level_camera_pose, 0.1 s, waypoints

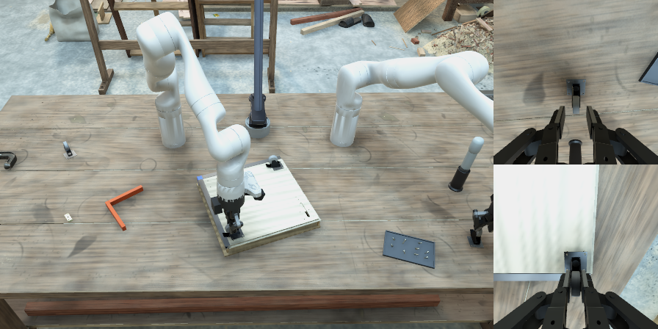R -44 955 756, 0 100 -1, 35 -1 -94, 14. L 703 969 761, 2 97 26, -100 0 10, 33. Camera 1812, 0 69 73, 100 0 0
R489739439500600499535499406014 L676742440502597526400500510033

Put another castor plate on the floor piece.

R489739439500600499535499406000 L676743440502597526400500510033
